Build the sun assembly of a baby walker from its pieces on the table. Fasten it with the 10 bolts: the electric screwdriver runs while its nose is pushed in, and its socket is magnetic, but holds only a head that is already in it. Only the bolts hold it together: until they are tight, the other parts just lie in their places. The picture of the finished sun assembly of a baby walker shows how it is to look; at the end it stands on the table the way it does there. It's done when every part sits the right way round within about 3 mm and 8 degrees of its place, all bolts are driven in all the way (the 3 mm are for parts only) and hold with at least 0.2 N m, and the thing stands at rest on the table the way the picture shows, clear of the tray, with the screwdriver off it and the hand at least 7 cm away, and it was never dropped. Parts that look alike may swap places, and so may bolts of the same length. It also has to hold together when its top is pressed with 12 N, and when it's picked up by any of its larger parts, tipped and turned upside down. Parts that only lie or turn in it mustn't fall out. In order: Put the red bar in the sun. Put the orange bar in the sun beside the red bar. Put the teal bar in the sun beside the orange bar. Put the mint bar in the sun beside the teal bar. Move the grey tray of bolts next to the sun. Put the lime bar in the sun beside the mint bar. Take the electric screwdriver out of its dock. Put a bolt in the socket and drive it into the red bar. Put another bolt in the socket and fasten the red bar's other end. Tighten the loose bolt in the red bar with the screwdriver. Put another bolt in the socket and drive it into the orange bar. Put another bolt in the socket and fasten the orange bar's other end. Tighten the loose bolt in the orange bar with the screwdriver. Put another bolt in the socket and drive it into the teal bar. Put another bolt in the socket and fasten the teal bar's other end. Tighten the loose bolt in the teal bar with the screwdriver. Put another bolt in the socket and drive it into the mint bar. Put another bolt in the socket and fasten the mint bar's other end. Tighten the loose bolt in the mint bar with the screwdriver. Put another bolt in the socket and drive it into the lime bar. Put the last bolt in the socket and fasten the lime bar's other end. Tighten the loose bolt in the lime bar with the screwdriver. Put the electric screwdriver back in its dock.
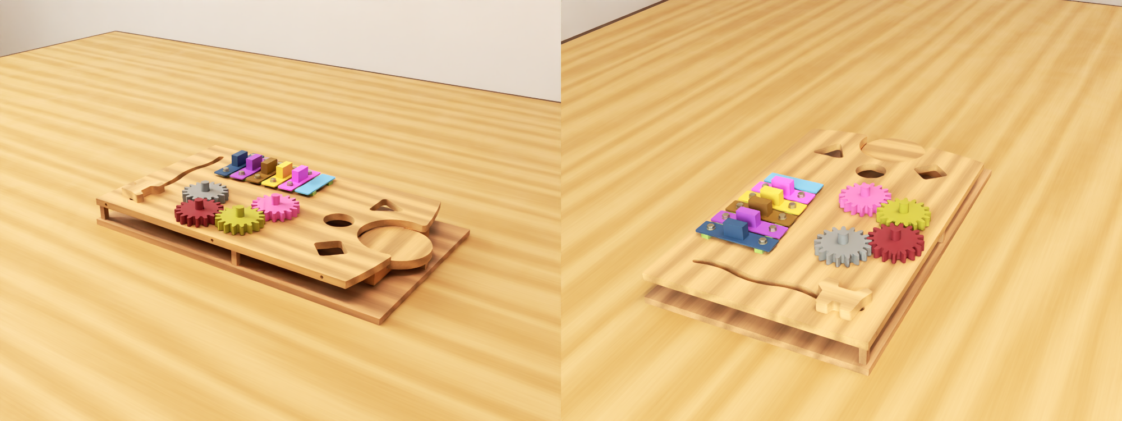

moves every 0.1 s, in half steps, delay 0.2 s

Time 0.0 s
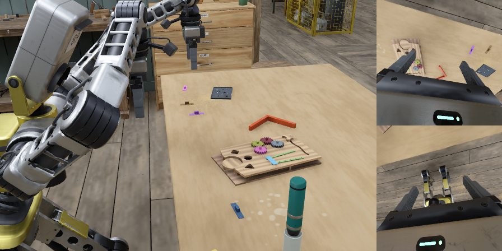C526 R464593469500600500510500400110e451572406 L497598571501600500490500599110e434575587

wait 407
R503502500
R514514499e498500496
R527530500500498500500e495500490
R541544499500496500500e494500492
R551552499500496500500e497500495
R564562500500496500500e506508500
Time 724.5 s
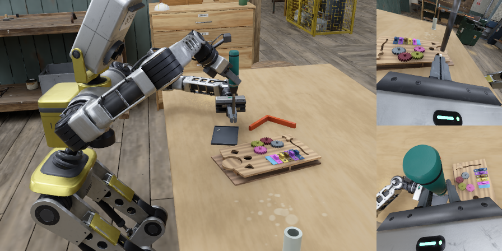C526 R533613566565570531543500410033e478573480 L532650565501517401400500499002e467640653

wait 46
R499502502497500500500
R499510507493500499500
R499514513489500498500
R501510508 L500498500
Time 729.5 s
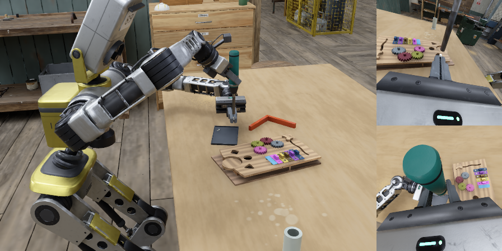C526 R533614566565570530543499410033e478573481 L532650565501517402400500499002e467640653

R499504502
R500502497
hold
hold
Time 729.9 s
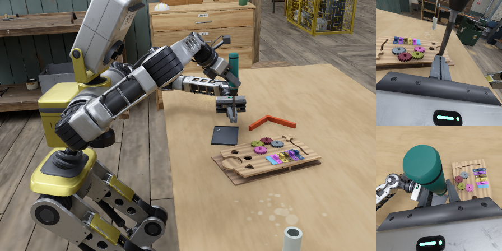C526 R534616567565571527543495410033e479573483 L532650565501517402400500499002e467640653

R500500500
hold
R498500499
R500500500
R499502502
hold
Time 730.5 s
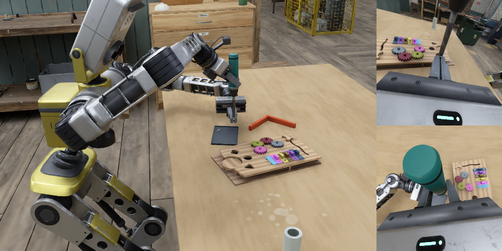C526 R534616567565571527543495410033e479573483 L532650565501518402400500499002e467640653

hold
L500496500498500499500
R500502500
hold
R498504499
R498508499
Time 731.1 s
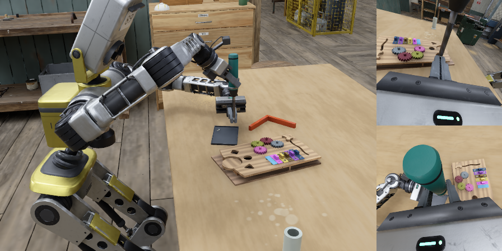C526 R533616568565571527543494410033e479573484 L532650565501518402400500499002e467640653

R500512500
R500514500 L500496500
R500514500
hold
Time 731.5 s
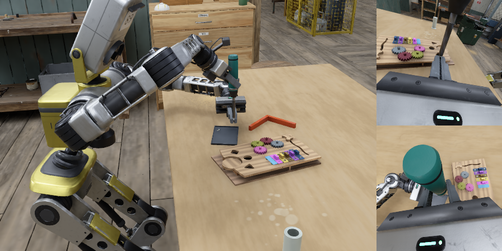C526 R533618568566571527543495410033e479573483 L532650565501518402400500499002e467640653

R500506500
R500502500
R500498500
R502496501
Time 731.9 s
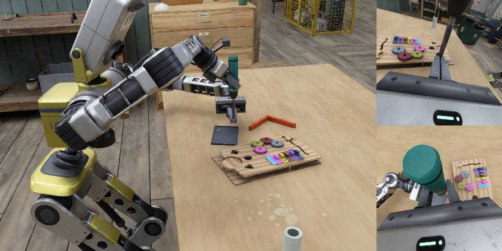C526 R533618567566571527543494410033e479573483 L532650565501518402400500499002e467640653

R500496503
hold
hold
hold
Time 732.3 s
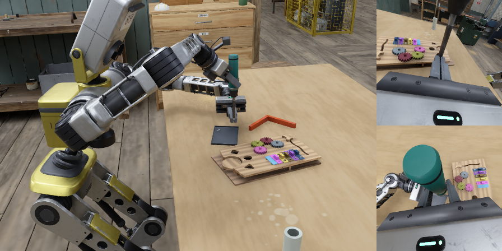C526 R533617568565571526543494410033e479573484 L532650565501517402400500499002e467640653

hold
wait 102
L500500497500500500514
hold
hold
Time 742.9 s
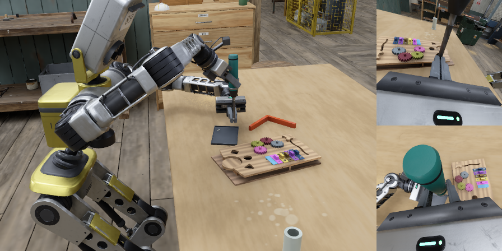C526 R533617568565571526543494410033e479573484 L532650564501517401400500499016e467641653

hold
hold
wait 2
R500488500
R498478499 L500500503
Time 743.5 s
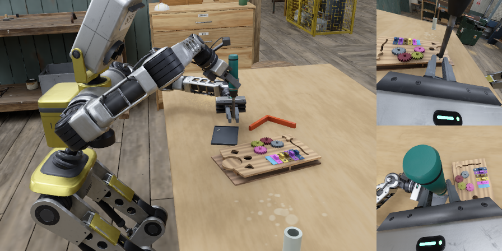C526 R533617568565571527543495410033e479573484 L532650564501517401400500499016e467641653

R501472496 L499498513502500501500
R506466490 L499496526502500504500
R517470475502500501500 L499498526509498511500
R527480457 L498502517517496520500
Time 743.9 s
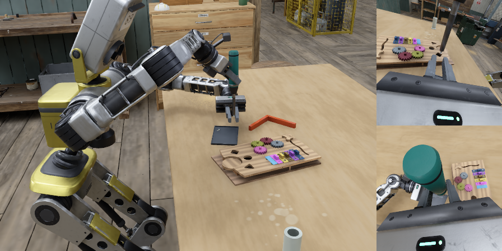C526 R534612567565571527543495410033e478572483 L532649567501518402400499499016e466640654

R535492445503500500500 L498504511523494525500
R534498442 L497506513524492527500
R534504442 L495506514523490525500
R536510444 L495506514523490525500
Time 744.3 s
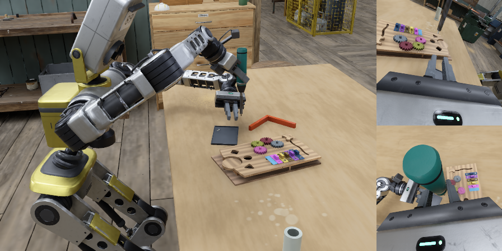C526 R541609556565571528543496410033e478574474 L531650571501533406402482493016e466634656

R536512444503500500500 L495506512523490525500
R537512442 L494506513521488524495
R536514444 L492508515523486523500
R535516445 L492508515523486523500
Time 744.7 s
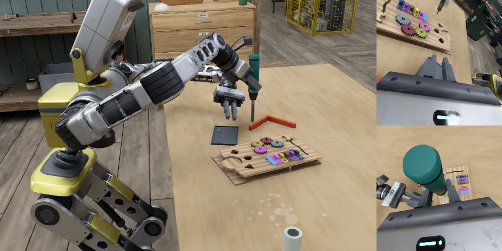C526 R549612543565571529543498410033e479579464 L530652574501548412408466480014e466629657

R535518445 L492508515523486523500
R533520447502502501500 L491508516523484523500e502476504
R531522450e497518473 L491510516523482523500
R529524451503500500500 L491510516523482520500
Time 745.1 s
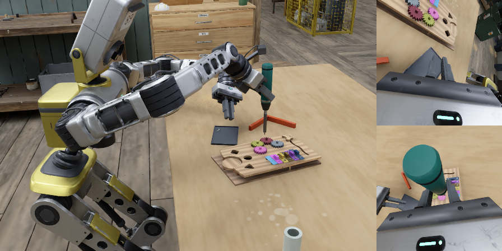C526 R557617531564571529542498409033e479584458 L528654577501563422418455463011e467624658

R528524456 L490510515523482520500
R524528460 L490510515523480520500
R518526470 L491508513522480517500
R511526481 L491510513524480515500
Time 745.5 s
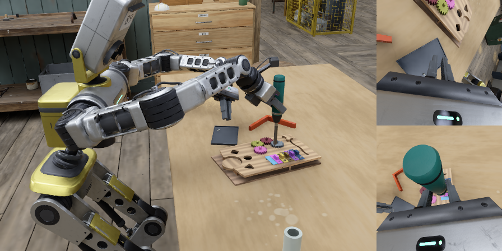C526 R564623521564571530543499410033e479589452 L526656581501575434433452444011e467620658

R506526490502500501500 L491510513524478515500
R502526494 L490510515524478515500
R500518497 L491512513522478514500
R498510499 L491512513521476513500
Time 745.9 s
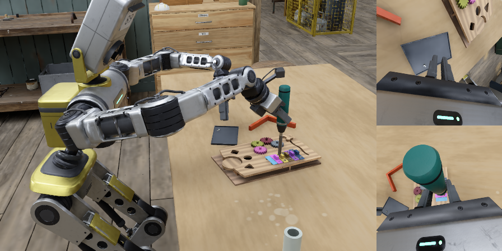C526 R566629518564571530543500410033e479592451 L524658584501586449449456426011e468618657

R499504502 L491510513522476511500
L492510512522476511500
R500500500 L492510509523474510500
R500500500501500498500 L492510509523474510500
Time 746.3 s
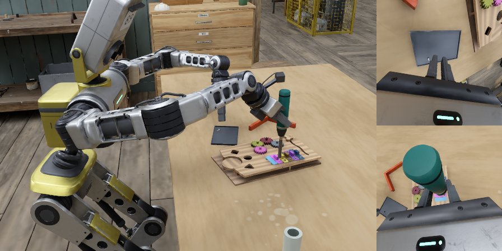C526 R565631518564571530543500410033e480593451 L523661586501593463468465412011e470616656

R500500500 L494510510523474507500
L494512510523474507500
L495512509522474506500
L496510507523474504500
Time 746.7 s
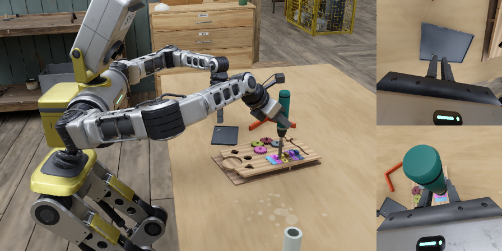C526 R566632518564571530543500409033e480593450 L521663589500598480489481403011e473615654

L496510507524472503500
L498510506523474501500
L500514506514484502500
L500514503
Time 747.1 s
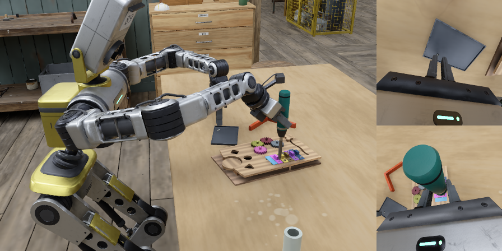C526 R566632518564571530543500410033e480593450 L520666590500600498509498400011e478614650

L499512502500498500500
L500508500
L500506500
R500500500 L500504500
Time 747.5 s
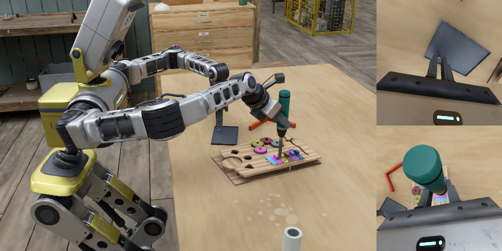C526 R566631518564571530543500410033e480593450 L521668591500600500513500401011e478615649

hold
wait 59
L499502502
R497498500 L499506502
R497500500 L500508500
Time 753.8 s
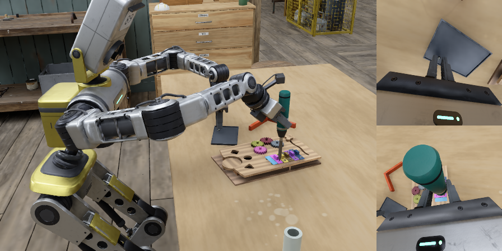C526 R566632518564571530543500410033e480593450 L521669591500600500512500401011e478615650

L498508499
R498500499 L498508499
R498500499 L500508500
R498502499 L500508500
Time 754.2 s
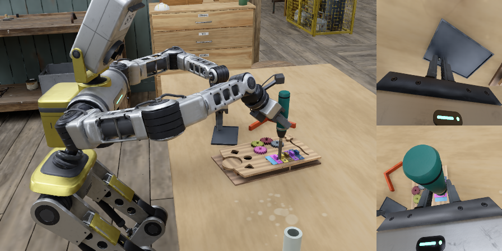C526 R565632518564571530543500410033e480594450 L520670591500600500512500401011e478616650

L500506500
R500500500 L500504500
hold
L500502500
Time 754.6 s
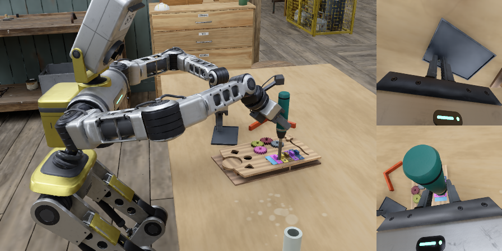C526 R565633518564571530543500410033e479594450 L520672591500600500512500401011e478616649

R500500500
L500500500500500500489
R500500500
R500500500
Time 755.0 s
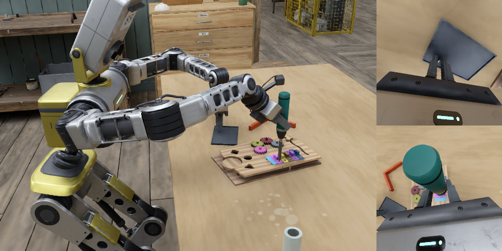C526 R565633518564571530543500410033e480594450 L520672591500600500512500401008e478616649

R500500500
R500500500
hold
R497500500
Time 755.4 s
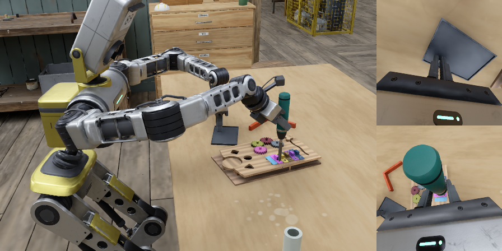C526 R566633518564571530543500410033e480594450 L520672591500600500512500401006e478616649

R498500499
hold
hold
R501500498
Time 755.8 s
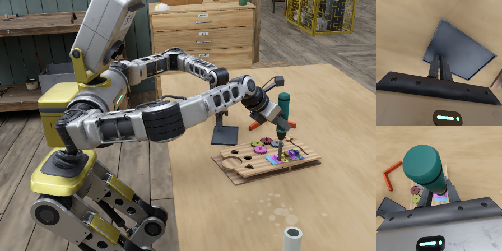C526 R565634518564570531543500410033e480594450 L520672591500600500512500401006e478616649

hold
R502500501
R499500502
hold
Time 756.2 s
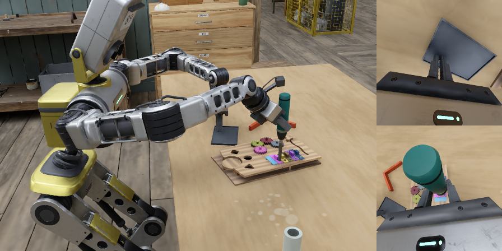C526 R566634518564571531543501410033e480594450 L520672590500600500512500401006e478616649

R498500499
hold
R501500498
hold
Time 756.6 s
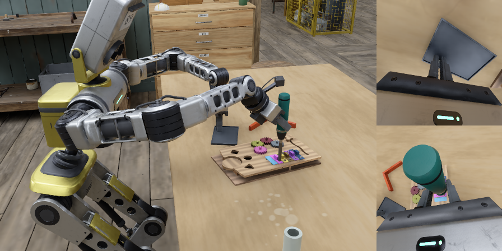C526 R565634518564570531543501410033e480594450 L520672590500600500512500401006e478616649

R502502501
R500502503
R499502502
hold
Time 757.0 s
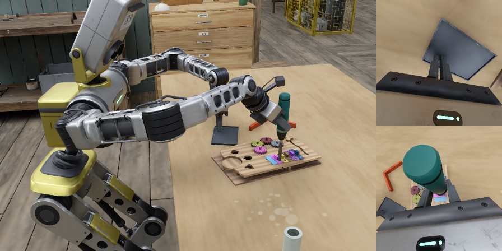C526 R566634518564571530543500409033e480594450 L520672591500600500512500401006e478616649

hold
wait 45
L500496500
R500506500 L501490498
R500508500 L508488499
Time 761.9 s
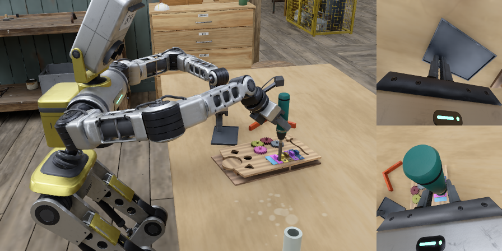C526 R565634518564570530543500410033e480594450 L520672590500600500512500401006e478616649

R501510498 L516494500
R501510498 L514502502
L510508501
L504510501
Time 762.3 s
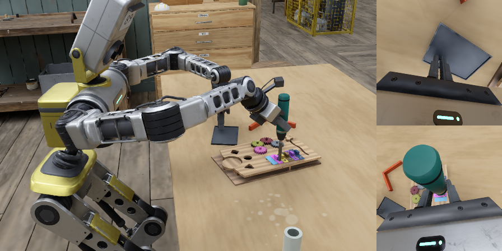C526 R565634518564570531543500410033e480595450 L523671591500600500512500401006e479616648

hold
L502504501
R501508498 L500504500
L500502500500500500514
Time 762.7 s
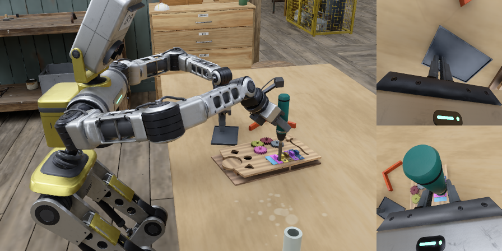C526 R565634518564570531543500410033e480595450 L523672591500600500512500401006e479616648

L500500500500500500506
hold
hold
hold
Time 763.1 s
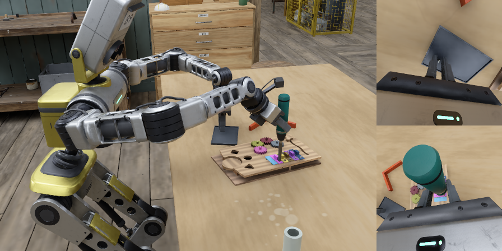C526 R565634518564570531543500410033e480595450 L523672591500600500512500401012e479616648

hold
L500492500
L498478499
L493472499
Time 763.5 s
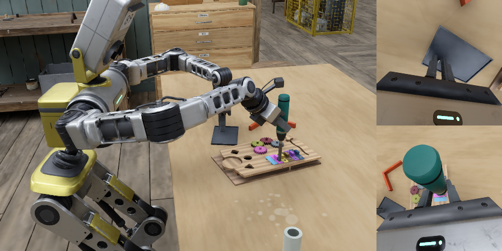C526 R565635518564570531543500410033e480595450 L523671591500600500512500401012e479616648

R500504500 L483478498
R500502500 L483492498
R500500500 L493504499
R502500501 L500510500
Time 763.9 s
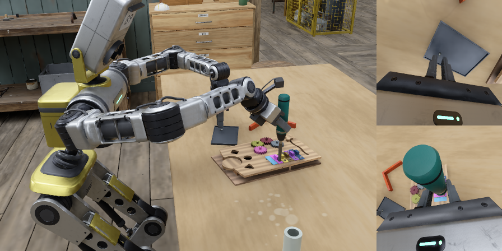C526 R565634518565570531543500410033e480595450 L520667590500600500512500401012e478615649

L500508500
L500506500500500500503
L500504500
L500502500500500500494
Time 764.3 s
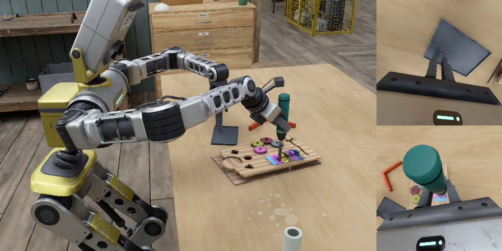C526 R565634518564570530543500410033e480595450 L520668590500600500512500401015e478615649

L500502500
hold
hold
hold
hold
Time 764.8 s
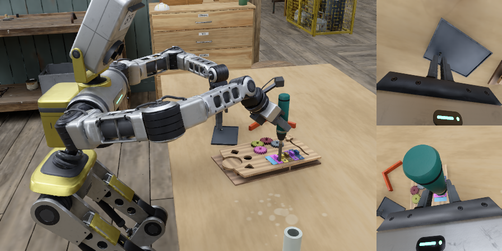C526 R565634518564570530543500410033e480595450 L520669590500600500512500401008e478615649

hold
hold
hold
hold
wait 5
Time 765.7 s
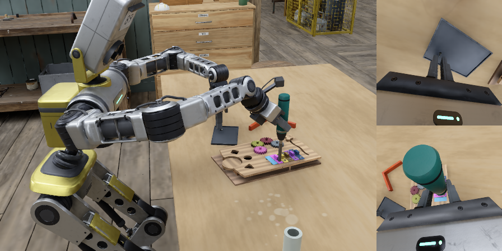C526 R565634518564570530543500410033e480595450 L520669590500600500512500401008e478615649

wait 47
L500504500
L498508499500502500500
L498510499
L500510500
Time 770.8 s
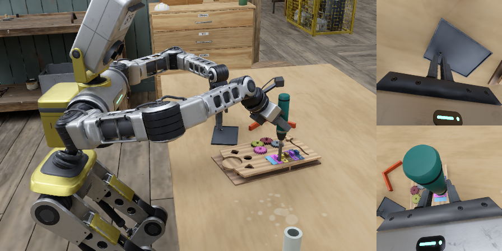C526 R565634518564570530543500410033e480595450 L520669590500600500512500401008e478616649

L500510500
L500508500
L500504500
L500502500
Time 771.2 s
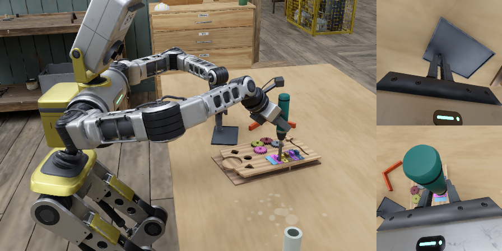C526 R565634518564570530543500410033e480595450 L520671590500600500512500401008e478616649

L500502500
L500504500
hold
L500502500500500500492
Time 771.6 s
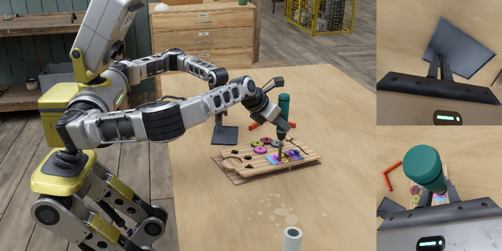C526 R565634518564570530543500410033e480595450 L520672590500600500512500401008e478617649

hold
hold
hold
hold
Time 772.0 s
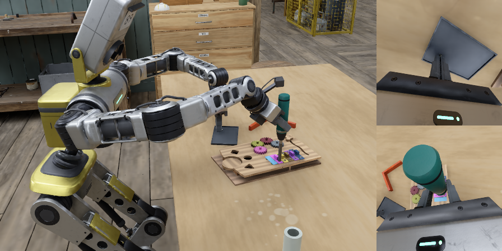C526 R565634518564570530543500410033e480595450 L520672590500600500512500401002e478617649

hold
hold
hold
hold
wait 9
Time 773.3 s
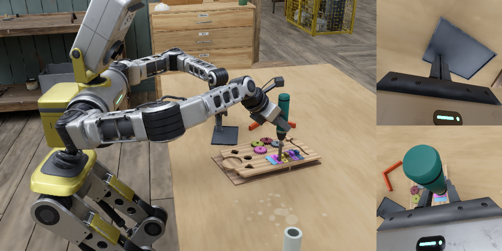C526 R565634518564570530543500410033e480595450 L520672590500600500512500401002e478617649

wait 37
L500498500
L503484500498502499500
L507470498495508496500
L512468492490518494500
L520472483485526490500
L532472472482528487500
